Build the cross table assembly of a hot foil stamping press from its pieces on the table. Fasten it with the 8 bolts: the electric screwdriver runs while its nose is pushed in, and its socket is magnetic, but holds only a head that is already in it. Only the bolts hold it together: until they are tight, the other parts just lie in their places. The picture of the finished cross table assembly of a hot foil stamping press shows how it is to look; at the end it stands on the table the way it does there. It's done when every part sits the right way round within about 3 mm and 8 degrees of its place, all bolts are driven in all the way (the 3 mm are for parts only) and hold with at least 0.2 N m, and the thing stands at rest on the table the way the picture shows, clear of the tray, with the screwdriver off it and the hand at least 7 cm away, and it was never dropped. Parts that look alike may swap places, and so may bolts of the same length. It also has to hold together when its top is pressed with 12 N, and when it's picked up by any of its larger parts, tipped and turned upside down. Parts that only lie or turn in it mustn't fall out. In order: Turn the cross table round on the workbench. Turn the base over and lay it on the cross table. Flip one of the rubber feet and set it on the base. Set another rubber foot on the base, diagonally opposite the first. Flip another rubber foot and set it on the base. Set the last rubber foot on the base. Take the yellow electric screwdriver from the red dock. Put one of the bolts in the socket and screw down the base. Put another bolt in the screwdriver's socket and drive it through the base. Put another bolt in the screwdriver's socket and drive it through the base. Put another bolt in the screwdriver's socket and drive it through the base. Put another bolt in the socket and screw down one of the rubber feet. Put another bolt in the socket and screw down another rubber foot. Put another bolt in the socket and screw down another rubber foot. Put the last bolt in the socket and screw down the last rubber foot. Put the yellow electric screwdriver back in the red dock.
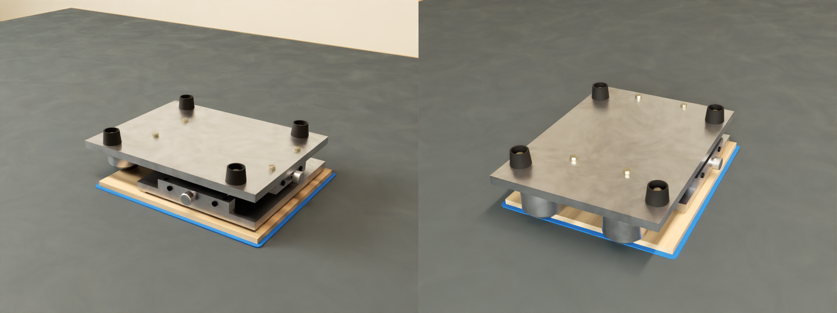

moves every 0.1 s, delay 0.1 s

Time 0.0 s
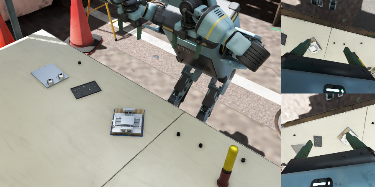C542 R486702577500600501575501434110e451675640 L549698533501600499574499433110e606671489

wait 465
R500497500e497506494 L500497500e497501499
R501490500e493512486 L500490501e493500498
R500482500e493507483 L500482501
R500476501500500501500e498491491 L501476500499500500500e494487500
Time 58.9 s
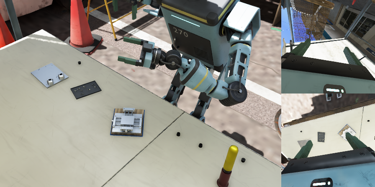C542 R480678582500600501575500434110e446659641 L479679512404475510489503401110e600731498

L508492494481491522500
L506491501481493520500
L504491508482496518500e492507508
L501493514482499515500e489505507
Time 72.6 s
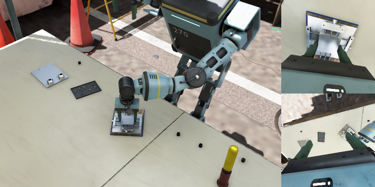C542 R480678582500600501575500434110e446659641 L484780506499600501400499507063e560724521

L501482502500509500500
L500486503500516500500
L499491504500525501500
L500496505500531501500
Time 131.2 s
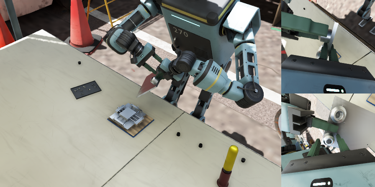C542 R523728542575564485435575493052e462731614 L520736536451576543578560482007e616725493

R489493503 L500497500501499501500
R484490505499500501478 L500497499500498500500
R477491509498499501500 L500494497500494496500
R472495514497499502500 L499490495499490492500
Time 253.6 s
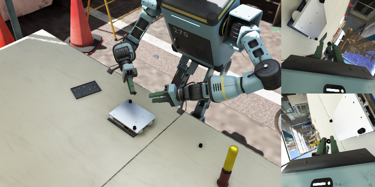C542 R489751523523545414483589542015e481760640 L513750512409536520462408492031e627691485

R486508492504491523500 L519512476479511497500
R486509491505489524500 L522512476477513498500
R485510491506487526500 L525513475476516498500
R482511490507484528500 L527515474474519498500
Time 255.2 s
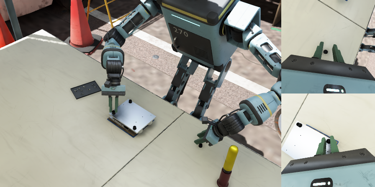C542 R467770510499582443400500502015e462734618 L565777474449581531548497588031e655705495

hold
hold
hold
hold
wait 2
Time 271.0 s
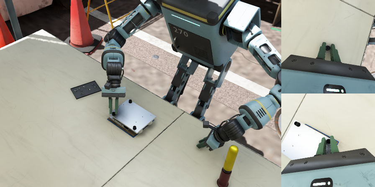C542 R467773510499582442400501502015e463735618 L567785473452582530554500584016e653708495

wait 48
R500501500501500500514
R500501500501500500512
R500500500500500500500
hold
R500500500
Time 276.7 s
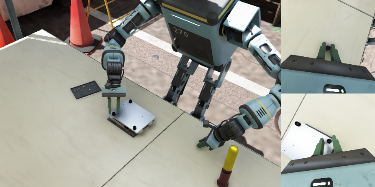C542 R467772510499582443400501502027e463735618 L567783473452582530554500584016e654707495

R494484509502504497500 L489480509
R490487516504508495500 L481481514e496493496
R482495525507513492500 L471485520
R475502533510517489500 L464489525
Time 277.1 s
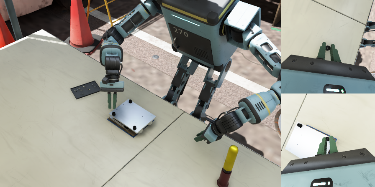C542 R464766514499584445400504509011e460733620 L562776477452582530554500584016e654704494

R472507537511520489500 L460491529
R472511540512522489500 L458491530
R472512542513523490500 L458491531
R472511542513524491500 L459492530e469502492
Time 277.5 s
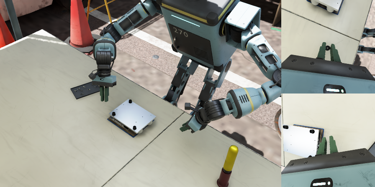C542 R453768529499591460409516538011e457732627 L545771488452582530554500584016e645706491

R472512543512524492500 L460494530
R471513544512524493500 L460495528
R471514544513524494500 L461495528500499500500
R472512542512524496500 L462494526
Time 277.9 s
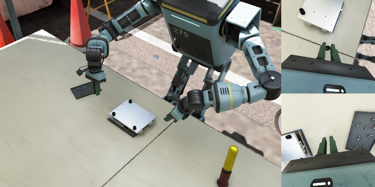C542 R440773548499597478431516571011e454731635 L528768501452582531554500584016e631708488

R475511537511522497500 L467497523e467501499
R478509532510520498500 L473502519
R483506524508515499500 L482507513
R489504517506510500500 L491510507
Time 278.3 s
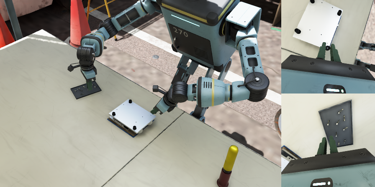C542 R429778564500600494459505591011e452730640 L513767511452582530553500585016e616709487

R494502509503505500500 L497509502
L499507499
L500505499
hold
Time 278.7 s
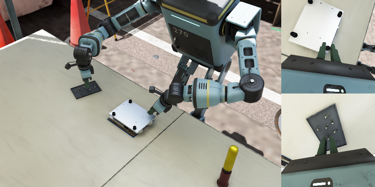C542 R426779568500600499468501595011e452730641 L511771512451582530553500585016e613711488

R500500500500500500500 L500500500
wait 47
L500501500
L499502500
L499504501
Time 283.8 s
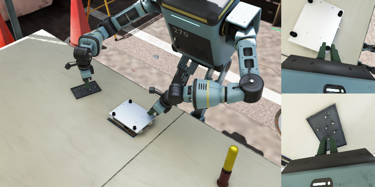C542 R426779568500600499468501595011e452730641 L511772512451582530553500585016e613712488

L499505501
L500506500
L500505500
L499504500
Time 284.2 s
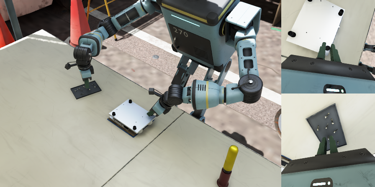C542 R426779568500600499468501595011e452730641 L510774512451582530553500585016e613713488

hold
L500502500
hold
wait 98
L500502500500500500514
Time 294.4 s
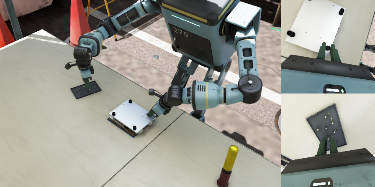C542 R426779568500600499468501595011e452730641 L510774512451582530553500585016e613713488

L500502500500500500511
hold
L500501500
hold
L500499500
L500495500
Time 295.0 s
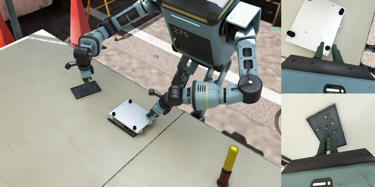C542 R426779568500600499468501595011e452730641 L510774512451582530553500585027e613713488

L501488499500499500500
L504481498500497500535
L511478494499492500500
L519480489497486501500
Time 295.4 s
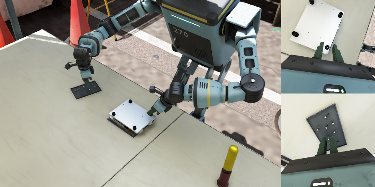C542 R425779568500600499468501595011e452730641 L511769512450582528550501587037e614711488

L531484482496479502500
L541489478496473503500
L545492473496469505500e554493506
L543494470496468506500
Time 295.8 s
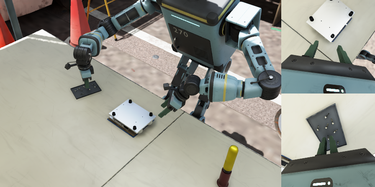C542 R426779568500600499468501595011e452730641 L526762504442581505518507598062e631706487

R500500500 L542495466497468508500
L542495461497468511500
L541495460496469513500
L538495462496470514500
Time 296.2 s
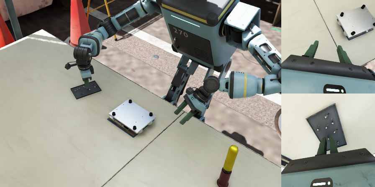C542 R426779568500600499468501595011e451730641 L545760488437572472470511595062e652705494

L526496473497478512500
L513497486499489507500e514509511
L507498491500495503500e511517512
L506500492499496502500e510520513
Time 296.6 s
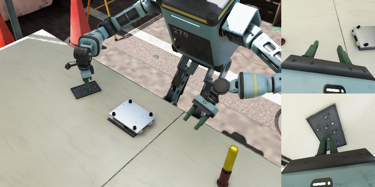C542 R426779568500600499468501595011e452730641 L555758479437562453445508583062e663706500

L504499493499497503500e508521513
L505499493499496503500e508522514
L507499492499496502500e508522515
L506498492499496502500e507522516
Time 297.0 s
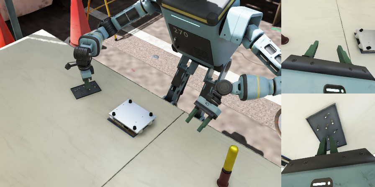C542 R426779568500600499468501595011e452730641 L557757476438559448440507580062e667715506

L506499492500496503500e505522516
L507499492499495503500e505521517
L507500492499496502500e504521516
L506498492499496502500e502520516
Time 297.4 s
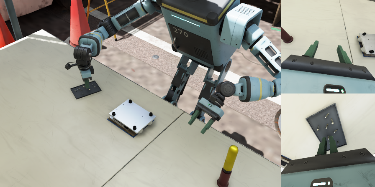C542 R426779568500600499468501595011e452730641 L560757472439556444435505576062e670723513

L508499491500496503500e503519517
L517497481499493505500e509513519
L528497470499491506500e512513525
L535495463499494505500e514509525
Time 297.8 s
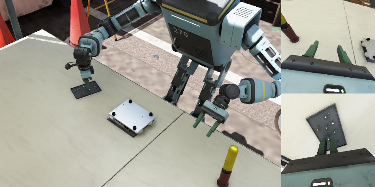C542 R426779568500600499468501595011e452730641 L566756466441552439429502570062e672731520

L538496461499497502500e515497516
L537498460
L536497460
L534497462
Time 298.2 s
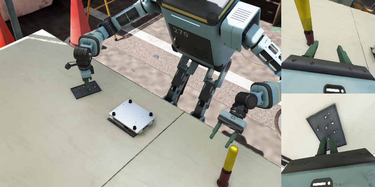C542 R426779568500600499468501595011e452730641 L582755449442550436426500568062e678729526

L531497464e510467490
L521497470
L511498476
L502500484
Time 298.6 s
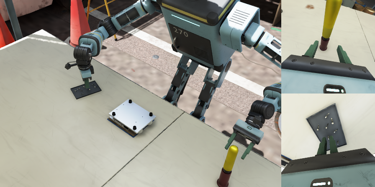C542 R426779568500600499468501595011e452730641 L594753435442550436426500568062e683715522

L497500490
hold
hold
hold
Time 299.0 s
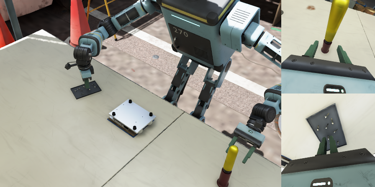C542 R426779568500600499468500595011e452730641 L593754431442550436426501567062e681712518

hold
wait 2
Le499510504
Le497522508
L500501500e495529510
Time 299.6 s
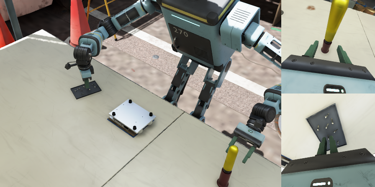C542 R426779568500600499468501595011e452730641 L593753432442550436426501567062e681714519

Le492532511
Le489533512
Le487533512
Le484533512
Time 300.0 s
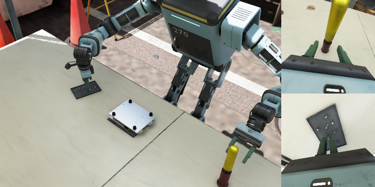C542 R426779568500600499468501595011e452730641 L593754431442550436426501567062e678727524

Le482532511
hold
hold
Le498503501
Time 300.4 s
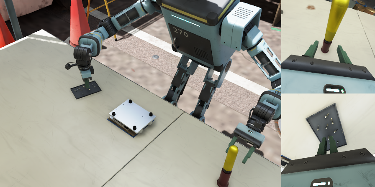C542 R426779568500600499468500595011e452730641 L593754431442550436426501567062e671739528

hold
hold
hold
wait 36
L496500497
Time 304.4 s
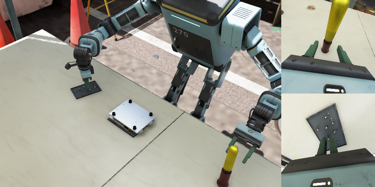C542 R426779568500600499468501595011e452730641 L593754431442550436426501567062e671740528

L491501492
L485501485
L480501479500500499500
L480500479
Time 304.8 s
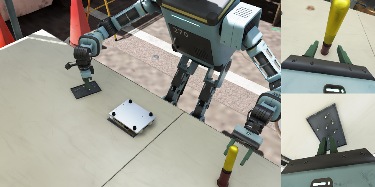C542 R426779568500600499468500595011e452730641 L588754427442550436426501567062e665740522

L484499484
L489499489
L494499493
L497499496
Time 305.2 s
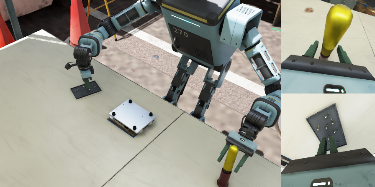C542 R426779568500600499468500595011e452730641 L582754420442550436426501567062e659740516

hold
hold
L500500500500500500460
L500500500500500500460
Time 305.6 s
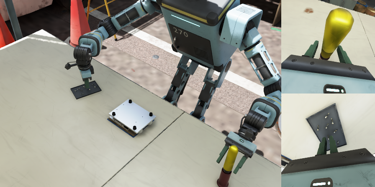C542 R426779568500600499468501595011e452730641 L582754420442550436426501567062e659740516

L500500500500500500460
L500500500500500500460
L500500501500500500490
L500500501500500500490
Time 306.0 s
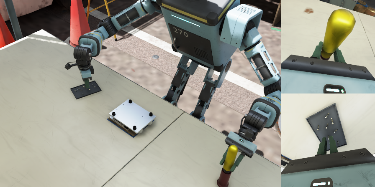C542 R426779568500600499468501595011e452730641 L582753419442550436426502567035e659740516

L500500501500500500490
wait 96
R500502500500501500503
R499505500500502500500
R499509500500502499495
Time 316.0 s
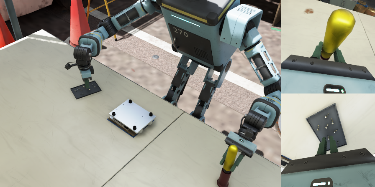C542 R425780568500600499469501595014e452730641 L582753419442550435426502567035e659740516

R500511500500502499500
R500511500500502500500
R499508500
R499506500
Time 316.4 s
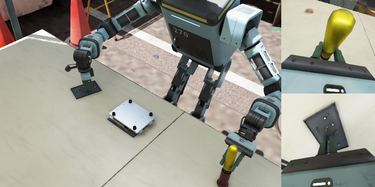C542 R425784568500600500471501596008e453731641 L582753419442550435426502567035e659740516

R499504500
R499503500
hold
hold
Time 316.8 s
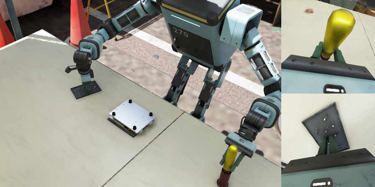C542 R425786568500600500471501596008e453732640 L582753419442550435426502567035e659740516

R500500500500500500492
hold
hold
hold
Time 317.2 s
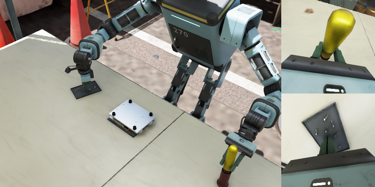C542 R425786568500600500471501596002e453732640 L582753419442550435426502567035e659740516

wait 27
R501498500 L500496500
R501494500 L500491500
R502487499499501498500 L500481500
R505482497497503495500 L499472500
